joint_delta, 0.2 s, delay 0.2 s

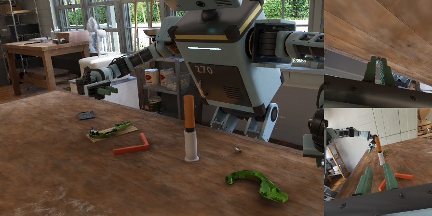R joints 70 60 -47 92 -22 67 -92, 498 -229 944, 0 100 0, 100 0 -1, 26. L joints 128 75 -126 76 -68 99 19, 340 555 796, -58 -22 -79, 38 -93 -1, 11. Torso joints 363. Base. Camera 1250 856 1264, -66 -69 -30, -71 70 -7

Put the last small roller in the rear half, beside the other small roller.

R501500500500499500500499 L555530534530484580529489 B500500500
